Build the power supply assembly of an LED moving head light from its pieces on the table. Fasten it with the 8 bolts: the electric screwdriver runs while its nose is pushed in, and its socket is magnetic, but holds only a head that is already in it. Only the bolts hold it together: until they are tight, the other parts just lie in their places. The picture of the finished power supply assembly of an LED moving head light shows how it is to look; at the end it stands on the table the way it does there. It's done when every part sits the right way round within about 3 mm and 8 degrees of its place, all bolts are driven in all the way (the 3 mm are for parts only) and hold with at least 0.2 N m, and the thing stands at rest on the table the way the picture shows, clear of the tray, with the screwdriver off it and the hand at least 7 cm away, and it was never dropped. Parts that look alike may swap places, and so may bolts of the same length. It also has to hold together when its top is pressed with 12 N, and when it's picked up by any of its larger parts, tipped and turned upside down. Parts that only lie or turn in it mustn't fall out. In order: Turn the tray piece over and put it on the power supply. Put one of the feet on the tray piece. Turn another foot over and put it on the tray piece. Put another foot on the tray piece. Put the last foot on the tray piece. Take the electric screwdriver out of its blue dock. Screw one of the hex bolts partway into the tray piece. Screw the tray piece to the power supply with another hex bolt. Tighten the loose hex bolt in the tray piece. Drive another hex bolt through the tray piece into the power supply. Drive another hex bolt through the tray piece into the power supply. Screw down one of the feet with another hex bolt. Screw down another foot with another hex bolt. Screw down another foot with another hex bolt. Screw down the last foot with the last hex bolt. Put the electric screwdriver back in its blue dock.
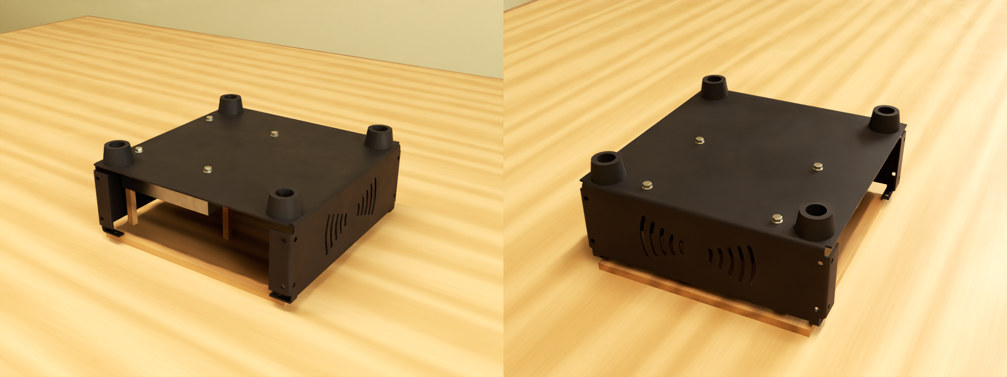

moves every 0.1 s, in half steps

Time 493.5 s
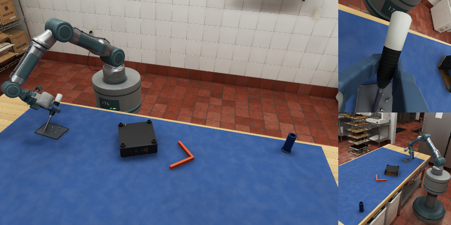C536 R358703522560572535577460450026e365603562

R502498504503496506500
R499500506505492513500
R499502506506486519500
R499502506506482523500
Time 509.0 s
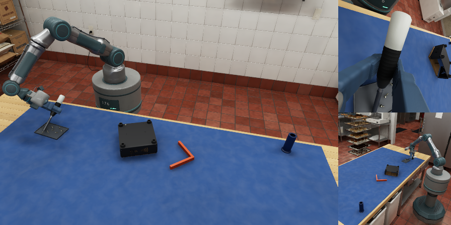C536 R360703519571567519564449442026e361603565

hold
R502494500500502496500
R502496502500500500500
hold
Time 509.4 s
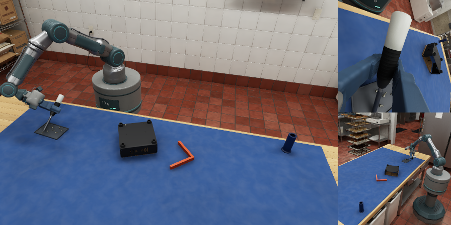C536 R360702518578560516556444439026e359605565

hold
hold
R502498498
hold
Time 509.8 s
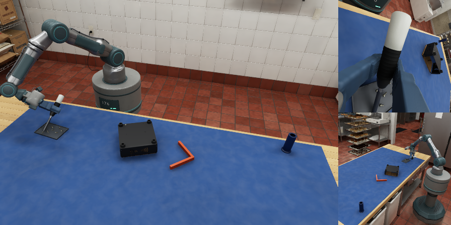C536 R360702518578560516556444439026e359605565

R502498498
R500500500
hold
R502496502
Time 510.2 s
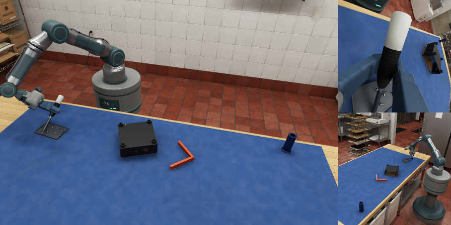C536 R360702518578561515556444439026e359606565

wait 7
R502496502
hold
hold
R502498502
R502500502
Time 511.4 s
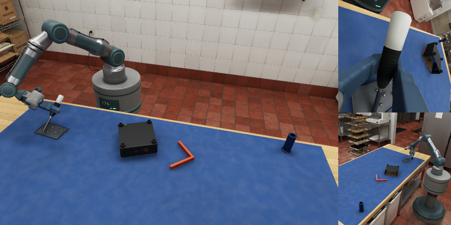C536 R360702518578561515556444439026e359606565

R502496502
hold
hold
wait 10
R502496500
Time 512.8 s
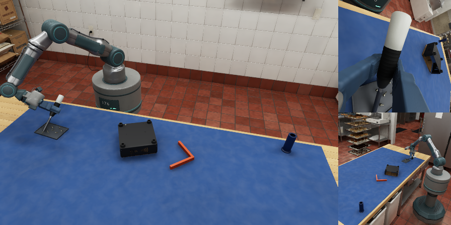C536 R360702518578560516556444439026e359606565

R498496498500496500500
R496496498500494500500
R496498496
R498496496500498500500
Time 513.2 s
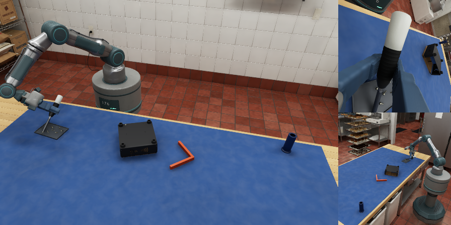C536 R359702517578560518557444440026e359607564

R500496496
R501498494
R501498494
hold
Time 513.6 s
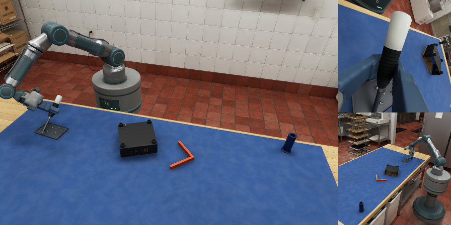C536 R359702516578560518557444440026e358608563

R500498496
hold
hold
hold
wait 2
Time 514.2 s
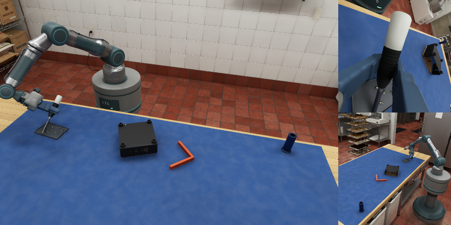C536 R359702516578560518557444440026e358608563

hold
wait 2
R500500498
R502506502492500503500
R503514508483500506500
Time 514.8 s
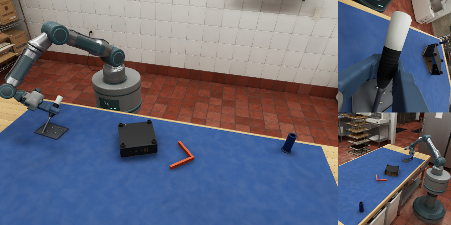C536 R359702516577561517558443442026e359607564

R503516510479500506500
R503518508479500508500
R503518508479500508500
R503518508479500508500
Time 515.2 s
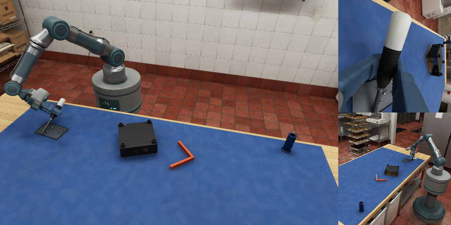C536 R360707519574567506561437452026e360602567

R503518508481500506500
R503514506485500507500
R502506504
R502498504498500502500
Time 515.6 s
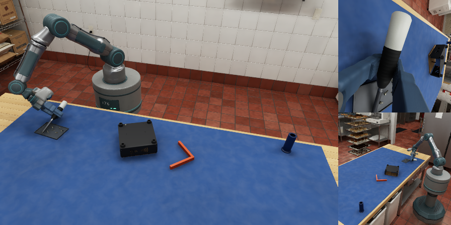C536 R360710519572570500563435458026e360600570

R503494510
R506490517
R508490521
R508492523
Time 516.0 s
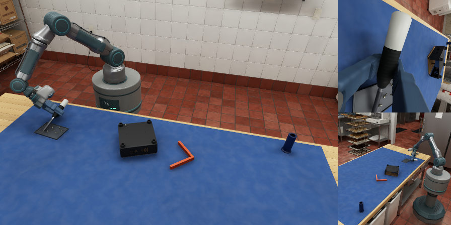C536 R361710523572570500563435458026e361598572

R504496517
hold
hold
hold
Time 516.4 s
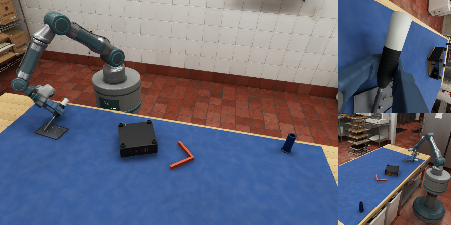C536 R361709524572570500563435458026e361597572

hold
hold
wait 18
R502484502
R504460504
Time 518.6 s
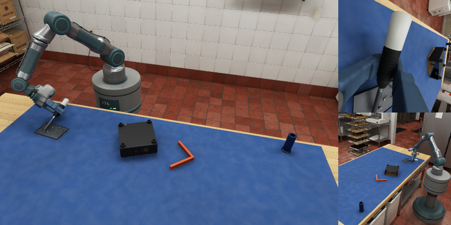C536 R361709524572570500563435458026e361597573

R504434504
R504412502
R514402499500502498500
R537406496503504494500
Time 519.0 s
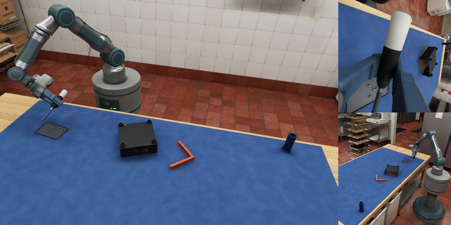C536 R362692524572570499563435458026e367588579

R565422490505508490500
R590446481507512487500
R605464478508516485500
R609474479510516483500
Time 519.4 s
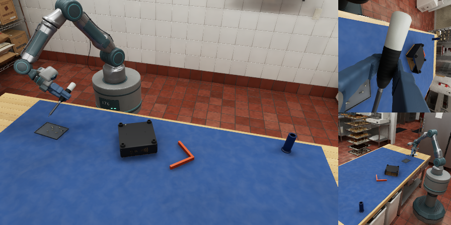C536 R380680520577564496554432450026e377581582

R608474481510516481500
R609476477512516481500
R607474475514516481500
R605472474516516480500
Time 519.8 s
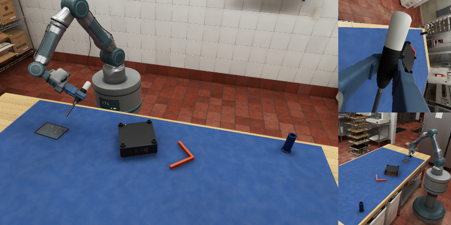C536 R403675515584554492538431438026e385578581

R603472474516516480500
R601472472516514480500
R599474472518514480500
R598474470520514480500
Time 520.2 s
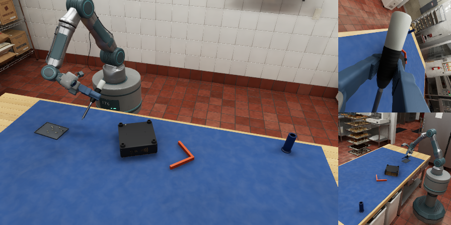C536 R424670509590542489521436426026e392577579

R594474469520514480500
R592474467522512478500
R590476465524512478500
R590476463524512478500
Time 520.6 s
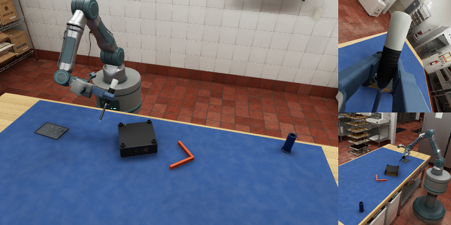C536 R442665502594531487507445417026e399578575

R588476463524510480500
R584482460524510480500
R582484460526510479500
R582484460528510479500
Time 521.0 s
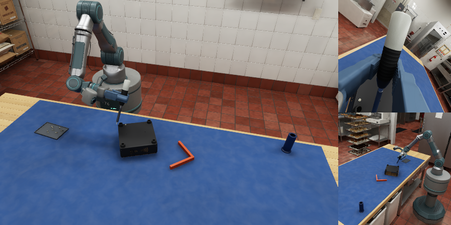C536 R463661492597518484492464407026e407582568

R582486460528508479500
R583490458528508481500
R581496456528506481500
R575504457528506481500
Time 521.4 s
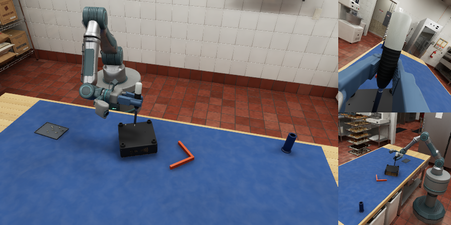C536 R481659483598507483484486402026e415587561

R558516466524506484500
R534526479515504491500
R513526491506502497500
R502516496
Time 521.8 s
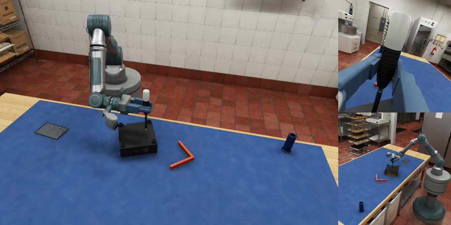C536 R489663478598502481481499402026e420593555

hold
hold
hold
hold
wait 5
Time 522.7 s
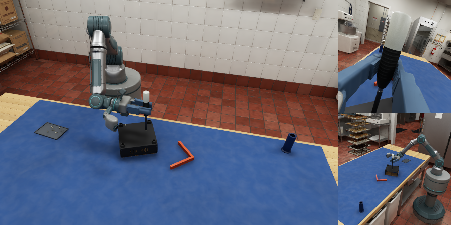C536 R490665477598502481481500402026e420594554

hold
hold
hold
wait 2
R498496504
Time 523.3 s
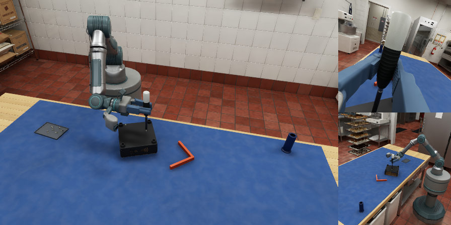C536 R490665477598502481481500402026e420594554

R496498504
R491500505
R491502507
R493502507
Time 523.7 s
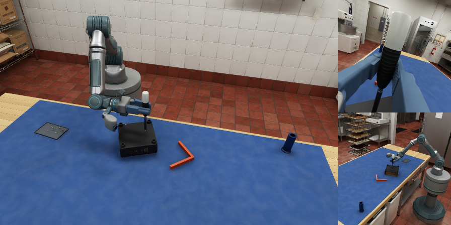C536 R488666478598502481481500402026e419594554

R495500506
R498500504
hold
R500498504
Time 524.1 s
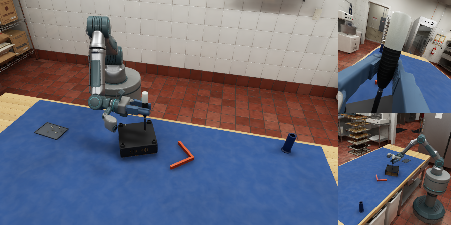C536 R488667478598502481481500402026e419594554

R498498504
R498500504
hold
R498500502
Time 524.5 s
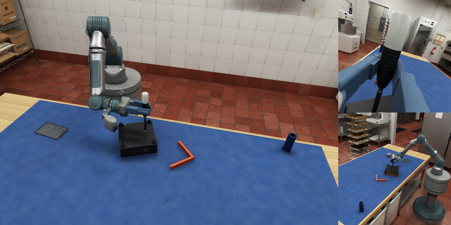C536 R488667478598502481481500402026e419595554

R498496502
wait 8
R500494504
R500492504
R498492502
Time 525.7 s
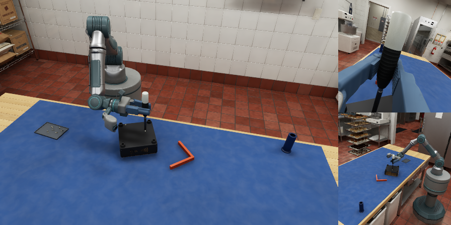C536 R488667479598502481481500402026e419594554

R496494498
R498498498
hold
R500498504
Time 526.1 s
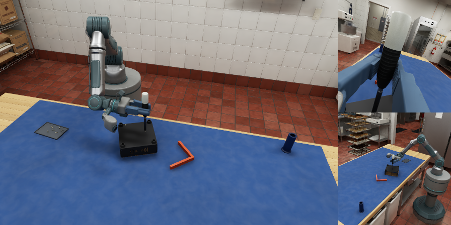C536 R488667478598502481481500402026e419595554

R498498504
R498498502
R500500502
R500500502
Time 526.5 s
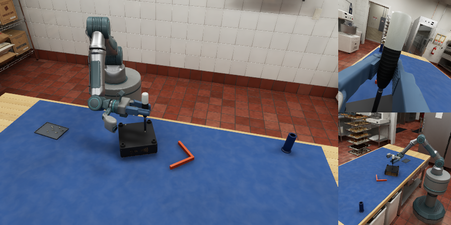C536 R488667478598502481481499402026e419595553

hold
R498498502
R498500502
hold
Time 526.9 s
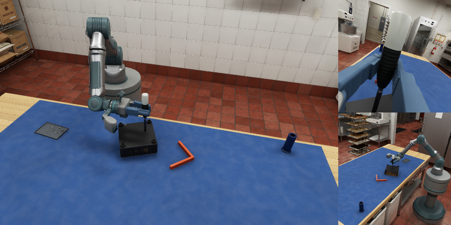C536 R488668478598502481481500402026e419596553

hold
R500498502
hold
R498500504
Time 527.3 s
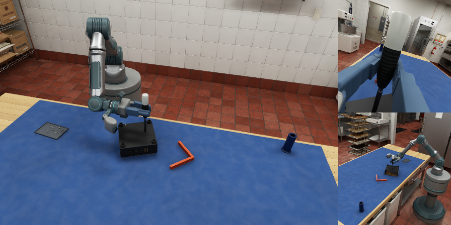C536 R488669478598502481481500402026e419596553

hold
R498498502
R500500502
hold
R498496502
R498496502
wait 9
R500498502
R500502502
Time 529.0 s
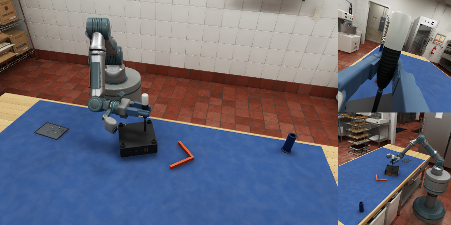C536 R488669478598502481481500402026e419596552

R500504502
R500506502
R500506502
hold
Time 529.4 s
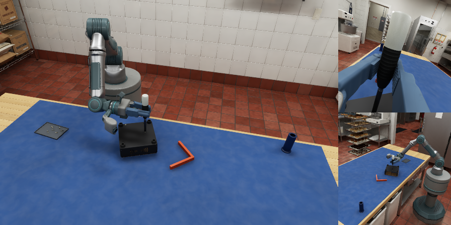C536 R488670478598502481481500402026e419596552

hold
R500504502
hold
R498504502
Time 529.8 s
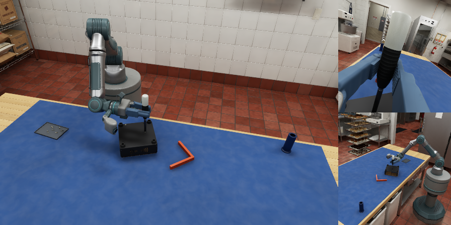C536 R488670478598502481481500402026e419597552

hold
hold
hold
R500504504
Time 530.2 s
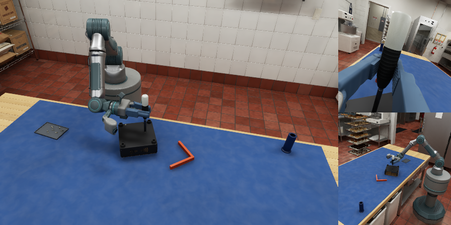C536 R488670478598502481481500402026e419597552

hold
hold
hold
hold
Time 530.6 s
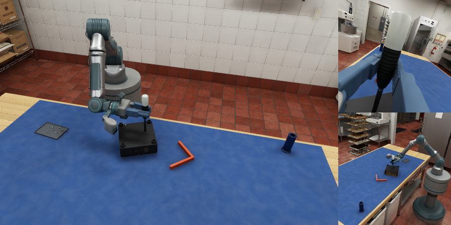C536 R488670478598502481481500402026e419597552

hold
hold
hold
hold
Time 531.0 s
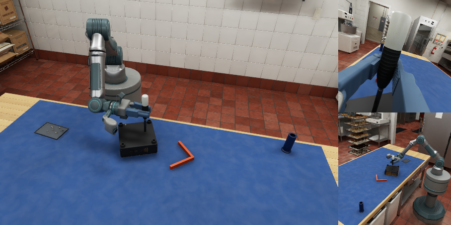C536 R488670478598502481481500402026e419597552

hold
hold
hold
hold
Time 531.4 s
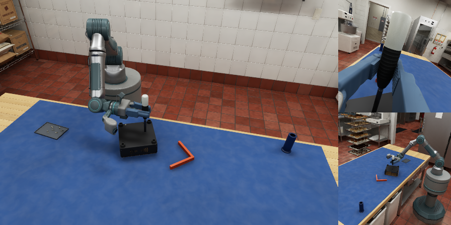C536 R488670478598502481481500402026e419597552

hold
hold
R498504502
hold
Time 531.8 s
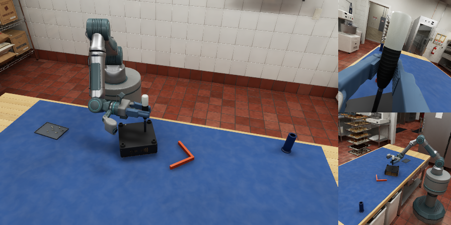C536 R488670478598502481481500402026e419597552

hold
R500504504
hold
hold
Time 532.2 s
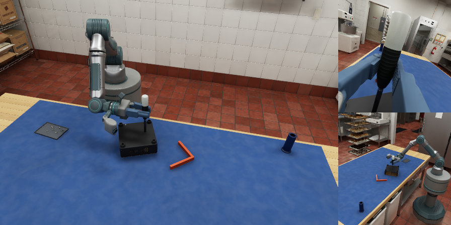C536 R488670478598502481481500402026e419597551

hold
hold
R500504502
hold
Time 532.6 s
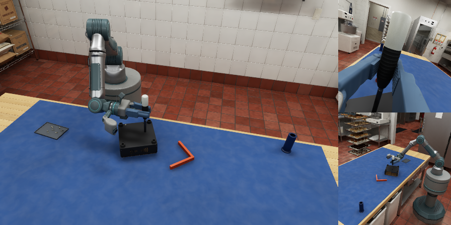C536 R488670478598502481481500402026e419597551

hold
R500504502
hold
hold
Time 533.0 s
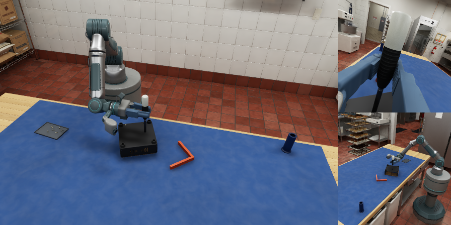C536 R488671478598502481481500402026e419597551

hold
hold
hold
R500504502
